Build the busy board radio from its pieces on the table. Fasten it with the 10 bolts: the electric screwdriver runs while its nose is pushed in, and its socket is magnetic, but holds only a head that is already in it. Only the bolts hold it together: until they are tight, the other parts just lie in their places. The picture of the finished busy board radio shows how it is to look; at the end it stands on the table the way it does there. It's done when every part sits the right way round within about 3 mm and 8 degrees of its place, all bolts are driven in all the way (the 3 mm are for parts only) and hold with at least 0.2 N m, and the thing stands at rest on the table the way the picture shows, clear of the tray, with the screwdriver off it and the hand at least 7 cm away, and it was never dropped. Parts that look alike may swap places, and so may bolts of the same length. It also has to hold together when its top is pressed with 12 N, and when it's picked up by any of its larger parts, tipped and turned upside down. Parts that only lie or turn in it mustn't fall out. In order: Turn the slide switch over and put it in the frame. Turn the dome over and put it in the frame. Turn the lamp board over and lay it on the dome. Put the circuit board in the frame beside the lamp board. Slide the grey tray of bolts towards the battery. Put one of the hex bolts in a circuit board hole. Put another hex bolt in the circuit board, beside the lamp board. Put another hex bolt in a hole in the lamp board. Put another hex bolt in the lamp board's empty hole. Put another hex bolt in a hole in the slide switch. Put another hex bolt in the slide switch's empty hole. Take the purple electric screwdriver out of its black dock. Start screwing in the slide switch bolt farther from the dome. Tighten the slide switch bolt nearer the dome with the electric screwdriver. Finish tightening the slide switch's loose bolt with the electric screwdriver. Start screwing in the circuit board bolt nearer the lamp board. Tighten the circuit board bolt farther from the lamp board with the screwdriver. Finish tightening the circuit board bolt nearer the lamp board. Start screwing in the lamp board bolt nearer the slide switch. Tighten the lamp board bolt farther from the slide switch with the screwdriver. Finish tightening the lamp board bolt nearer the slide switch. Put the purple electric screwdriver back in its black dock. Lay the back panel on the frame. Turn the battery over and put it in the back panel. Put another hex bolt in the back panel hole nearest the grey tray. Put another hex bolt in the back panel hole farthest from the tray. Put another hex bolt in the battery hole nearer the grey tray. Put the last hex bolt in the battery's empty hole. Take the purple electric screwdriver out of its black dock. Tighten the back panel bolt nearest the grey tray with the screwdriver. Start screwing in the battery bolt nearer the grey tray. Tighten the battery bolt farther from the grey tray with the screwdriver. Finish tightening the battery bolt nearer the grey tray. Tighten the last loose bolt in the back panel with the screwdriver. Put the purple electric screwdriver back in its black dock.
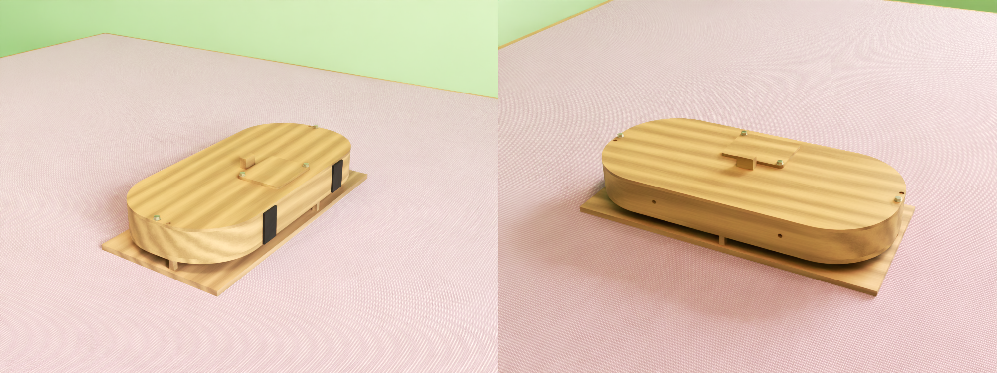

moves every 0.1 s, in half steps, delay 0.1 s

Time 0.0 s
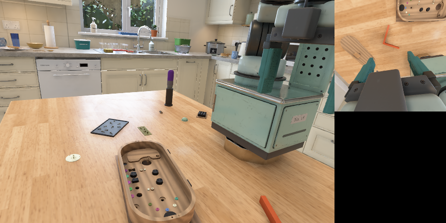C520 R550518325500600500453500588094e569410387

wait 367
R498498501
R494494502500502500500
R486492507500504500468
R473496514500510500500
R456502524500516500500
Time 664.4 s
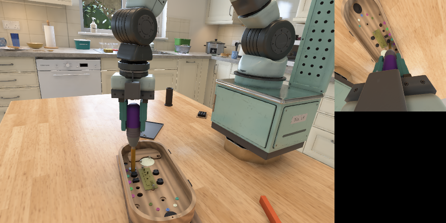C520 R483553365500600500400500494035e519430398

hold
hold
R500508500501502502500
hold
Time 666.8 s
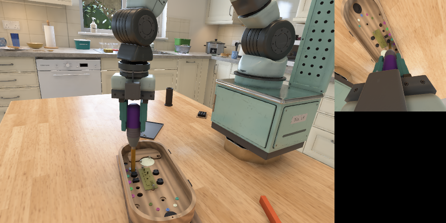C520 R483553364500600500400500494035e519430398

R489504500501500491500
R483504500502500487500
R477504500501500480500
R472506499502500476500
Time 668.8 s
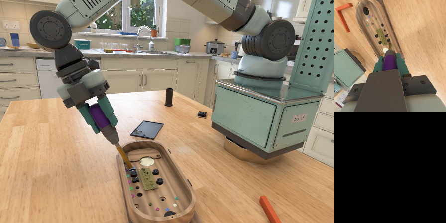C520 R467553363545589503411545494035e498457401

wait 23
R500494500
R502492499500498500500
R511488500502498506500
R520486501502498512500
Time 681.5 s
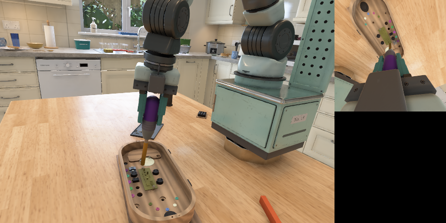C520 R492548364488599506401489494035e532422392

R508504499503500508500
R508504499503500508500
R508504499503500508500
R508504499503500508500
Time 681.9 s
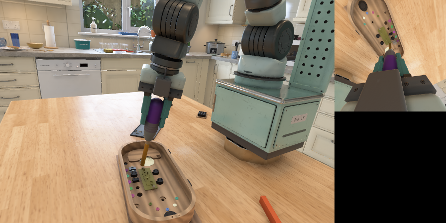C520 R494549363483598507402483493035e535421388

R506504500
R504504499
R502502499
R502500499501500502500
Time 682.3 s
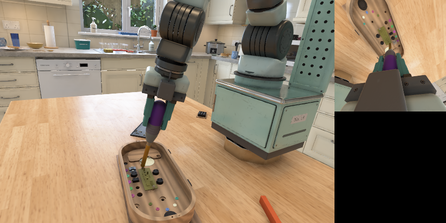C520 R495550363480598508402481493035e537421385

hold
R500498500
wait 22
R503498501
R503500501
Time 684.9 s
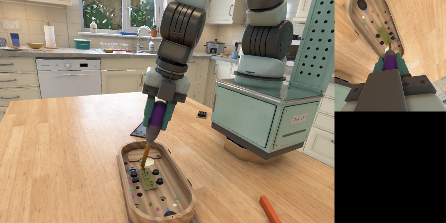C520 R495550363479597509402480493035e538422384

R502500499
R500502500
R500504500
R500506500
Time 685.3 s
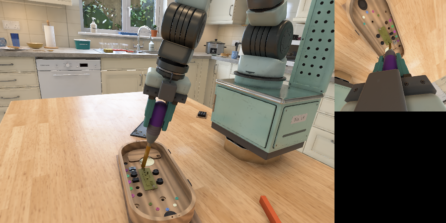C520 R496550363479597509402480493035e538422384

R500506500
R500504500
R500502500
R500500500
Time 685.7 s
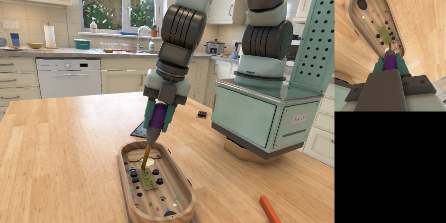C520 R496551363479597509402480493035e538422383

hold
hold
R502500499
R502500499504488499500
R502500499505474496500
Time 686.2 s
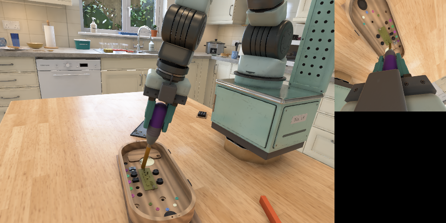C520 R496551363479597509402480493035e538422383

R496500501506466494500
R492498503503464490500
R487498505502464487500
R483498506501466485500
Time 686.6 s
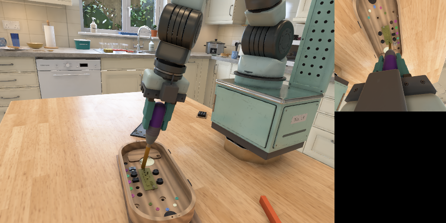C520 R495551363482598508406485468035e535422386

R482500509498466484500
R482500509498464484500
R482502509497464486500
R484502508498466488500
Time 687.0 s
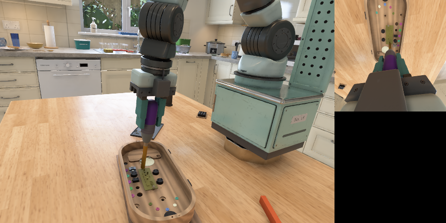C520 R491550365493600503416496445035e526424398

R484502508499466490500
R487502507499464492500
R491502505499462498500
R495502504500460500500
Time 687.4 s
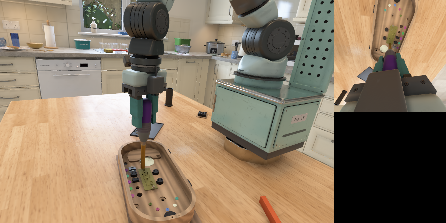C520 R489550366501600500433500426035e519427406

R496500501501460502500
R498500501501460504500
R498502501501472504500
R500502500
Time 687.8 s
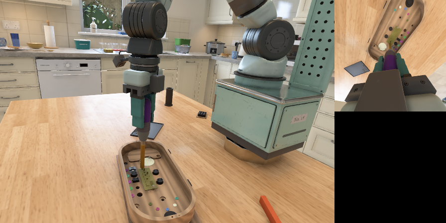C520 R488550366500600500456500410035e517429409

hold
R501500502
hold
R498500501
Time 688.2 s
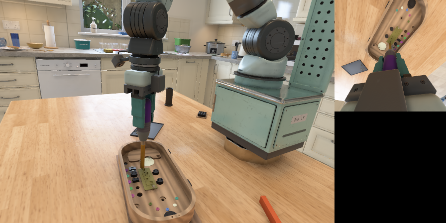C520 R489550366500600500458500409035e517429410

R498500501
hold
hold
hold
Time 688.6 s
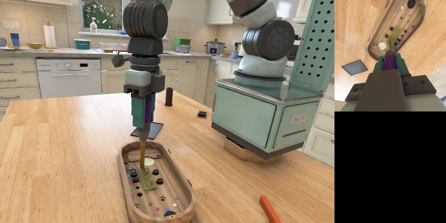C520 R488550366500600500458500409035e517429410

hold
hold
hold
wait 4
R498500501501506502500
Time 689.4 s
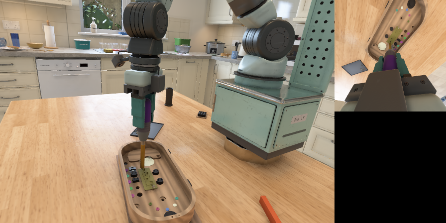C520 R488550366500600500457500410035e517429410

R498500501501522502500
R498500501501534502500
R498500501503540501500
R499500503503540501500
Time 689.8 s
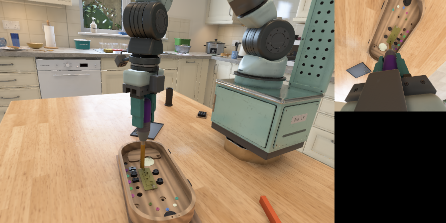C520 R488550366500600500446500416035e518428409

R499500503501540502500
R501500502501540502500
R499502503500540500500
R498500501502542499500
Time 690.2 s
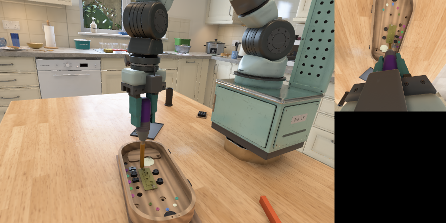C520 R488550366500600500424500435035e520427406

R498500501502540499500
R500500500503540501500
R502500499501540502500
R502500499501540502500
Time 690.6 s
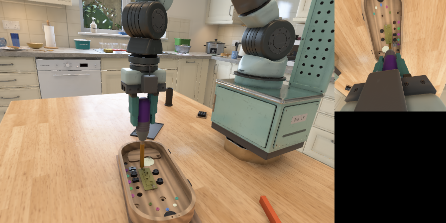C520 R488550366500600500408500460035e521426403

R500500500500542500500
R501500502500534500500
R500500500500520500500
hold
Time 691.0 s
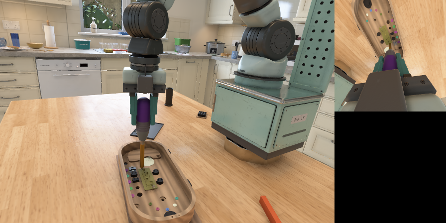C520 R488550366500600500401500487035e523426401

R500500500
hold
hold
hold
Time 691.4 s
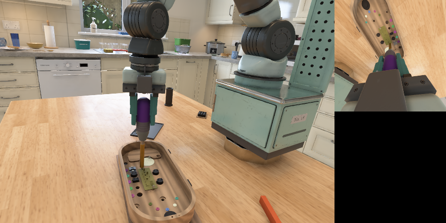C520 R488550366500600500401500490035e523426401

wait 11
R500498500
R500494500
R499488498
R500484494
R500484489
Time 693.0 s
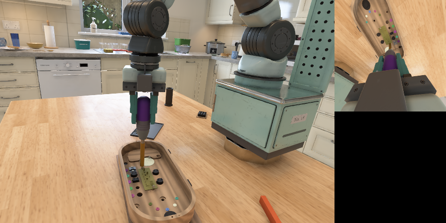C520 R488549366500600500401500490035e523425401

R502486489
R503490490
hold
hold
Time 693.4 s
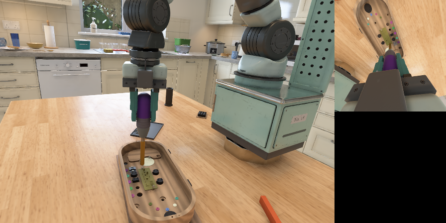C520 R489547364500600500401500490035e525424401

R500498500
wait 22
R504500501503500503500
R506502500505500507500
R508506499505500509500
R507506502505500507500
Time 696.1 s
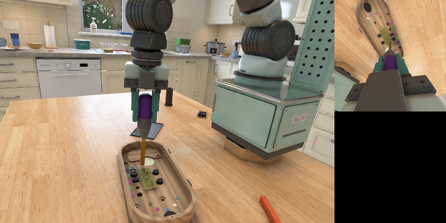C520 R489547364498600502401498490035e526424399

R506506500506500506500
R504506501
R504506499503500503500
hold
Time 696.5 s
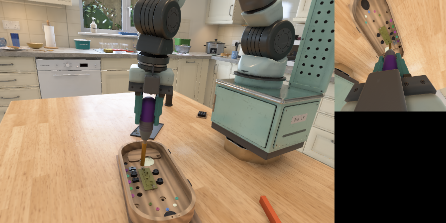C520 R491549364493600506401494490035e528424394

hold
hold
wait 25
R500500500
hold
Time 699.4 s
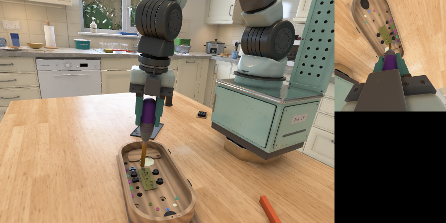C520 R491549364493600506401493490035e528424394

hold
R500500500
R500504500
R500506500
R500506500
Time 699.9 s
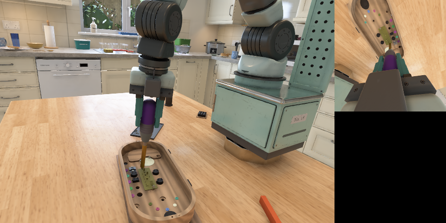C520 R491550364493600506401493490035e528424393

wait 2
R501502502
R501500502
R502500499
hold
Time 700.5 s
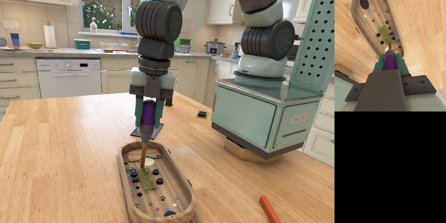C520 R491550364493600506401493490035e528424393

R502500499500494500500
R500500500502480499500
R498498501502468499500
R496498501501464497500
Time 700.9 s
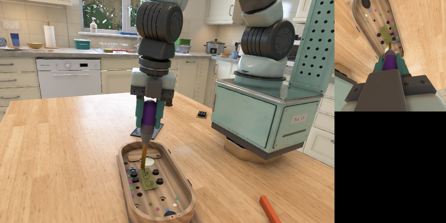C520 R491550364492600506402494481035e527424394

R495498504501464496500
R495500504500464494500
R493500505498464494500
R493500505496466495500
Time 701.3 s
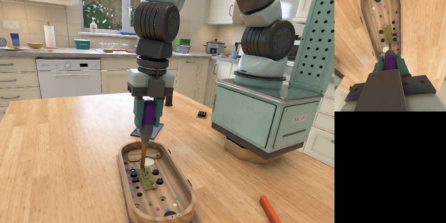C520 R490551365494600505409497459035e525425397

R494500506495466493500
R493500505496464495500
R493502505496464495500
R494502502497464497500
